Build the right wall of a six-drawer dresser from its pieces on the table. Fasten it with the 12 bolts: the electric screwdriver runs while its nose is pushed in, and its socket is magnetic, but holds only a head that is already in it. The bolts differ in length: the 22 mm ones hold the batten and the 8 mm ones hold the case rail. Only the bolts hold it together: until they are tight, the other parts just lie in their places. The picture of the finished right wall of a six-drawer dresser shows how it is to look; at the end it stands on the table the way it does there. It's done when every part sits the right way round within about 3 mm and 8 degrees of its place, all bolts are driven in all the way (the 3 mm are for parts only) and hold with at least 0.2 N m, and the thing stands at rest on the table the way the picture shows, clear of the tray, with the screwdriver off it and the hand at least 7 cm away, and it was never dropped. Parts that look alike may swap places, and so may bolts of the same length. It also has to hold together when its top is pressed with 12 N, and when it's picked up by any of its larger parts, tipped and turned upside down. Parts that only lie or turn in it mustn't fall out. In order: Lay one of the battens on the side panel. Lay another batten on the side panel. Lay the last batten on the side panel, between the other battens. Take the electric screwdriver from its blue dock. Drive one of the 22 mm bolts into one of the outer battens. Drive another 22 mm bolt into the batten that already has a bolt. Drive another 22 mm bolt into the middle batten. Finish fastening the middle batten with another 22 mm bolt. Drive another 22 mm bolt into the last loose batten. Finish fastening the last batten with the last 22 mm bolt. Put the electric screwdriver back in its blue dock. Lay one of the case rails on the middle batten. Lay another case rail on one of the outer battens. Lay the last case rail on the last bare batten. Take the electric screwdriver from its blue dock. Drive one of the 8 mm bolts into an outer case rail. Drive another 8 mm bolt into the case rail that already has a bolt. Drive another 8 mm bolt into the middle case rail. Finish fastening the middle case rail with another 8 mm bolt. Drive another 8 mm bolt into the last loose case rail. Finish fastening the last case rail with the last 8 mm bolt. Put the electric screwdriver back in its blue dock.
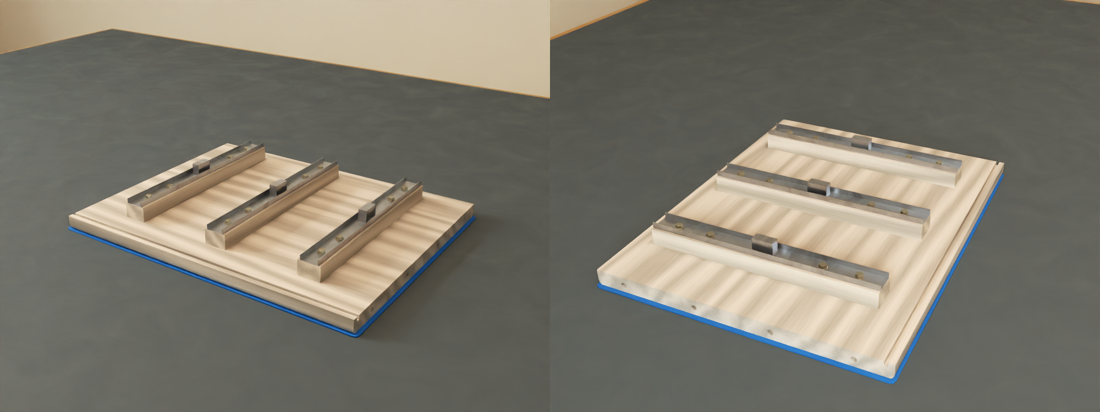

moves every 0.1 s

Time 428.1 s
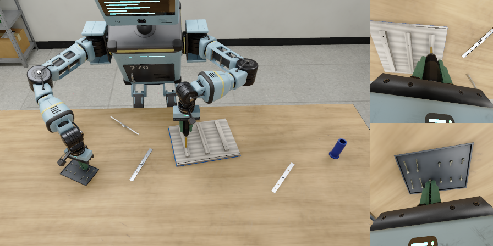C547 R385777438500600499406501534002e344693497 L502738464501600500400501497030e568688505

hold
hold
hold
L501504500e495547498
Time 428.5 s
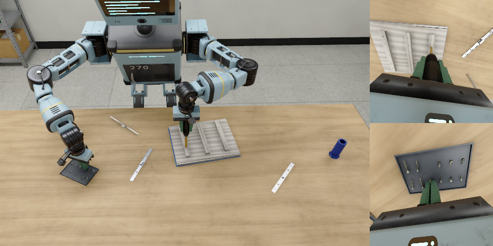C547 R385777438500600499406501534002e344693497 L502737464501600500400501498030e568688505

hold
R500501500
hold
R500496500500499500500
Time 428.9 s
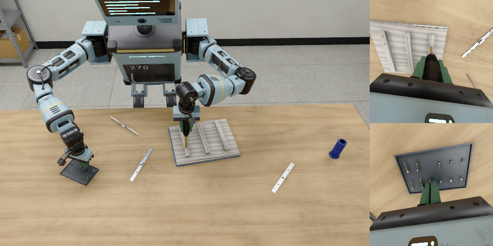C547 R385777438500600499406500534002e344693497 L503738464500600500400500497030e567700504

R501486500500498499500
R510475503499491495500
R523469511498479490500
R534471516497469486500e489491509
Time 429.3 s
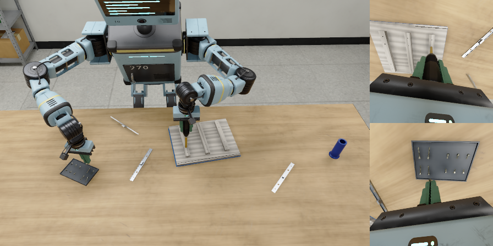C547 R392767441510599498401511513002e341690500 L502738464500600500400500497030e567700504

R541475517495464484500 L500504500
R544479516493463483500
R543484517491463483500
R543486517488464483500 L501504500
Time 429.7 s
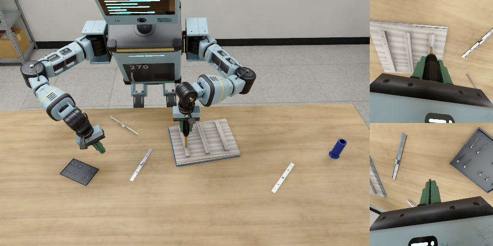C547 R411758449535594499415532457002e338690502 L502738464501600500400501497030e566699504

R542491517486465483500
R543496516484466482500
R544499517481467482500e500518500
R543504517479469482500
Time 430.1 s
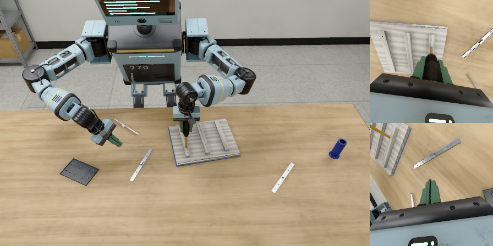C547 R431756456558581500457531415002e337697503 L502738463500600500400500497030e567700504

R541509518477470483500 L501504500
R539511517476472483500
R536513516478476485500
R529512511484483488500
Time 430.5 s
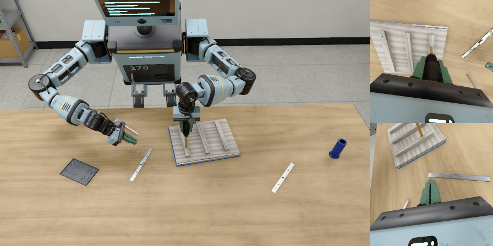C547 R447760464575566502498506400002e339709503 L503738464500600500400500497030e567700504

R522509507491491493500
R514506503
R507502501499499500500
L500504500
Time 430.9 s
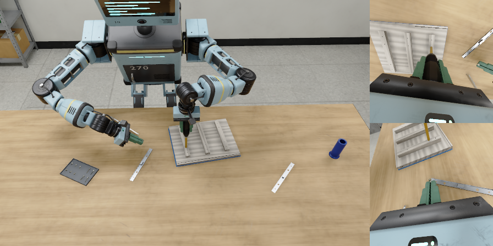C547 R452762465578563503503500400002e343714502 L503738464500600500400500497030e567700504

hold
hold
L501504500
hold
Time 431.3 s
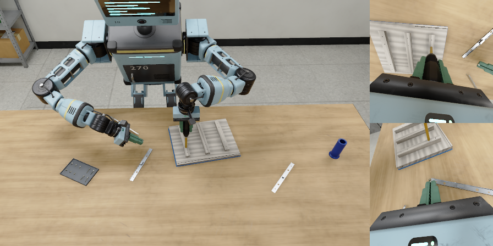C547 R452762465578563503503500400002e343714502 L502739464500600500400500497030e567700504

hold
hold
hold
L501504500
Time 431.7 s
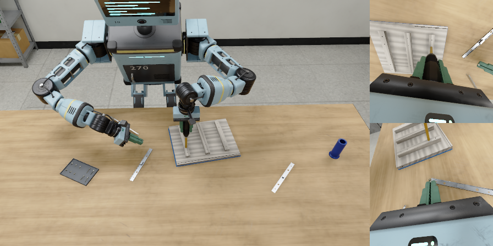C547 R452762465578563503503500400002e343714502 L502739464500600500400500497030e567700504

hold
hold
hold
L500504499
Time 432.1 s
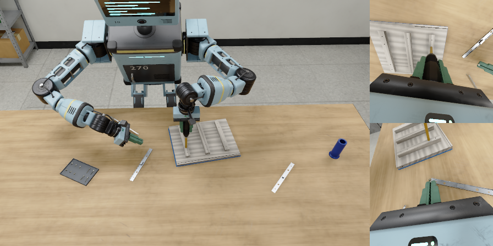C547 R452762465578563503503500400002e343714502 L503739464500600500400500497030e567700504

hold
L501504500
hold
hold
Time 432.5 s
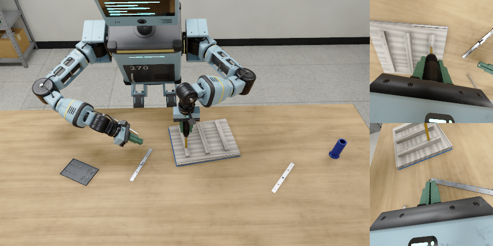C547 R452762465578563503503500400002e343714502 L503739464500600500400500497030e567701504

hold
hold
L500504500
hold
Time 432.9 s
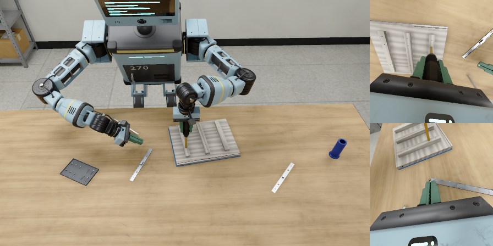C547 R452762465578563503503500400002e343714502 L502739464501600500400501497030e567701504

hold
L501504500
hold
hold
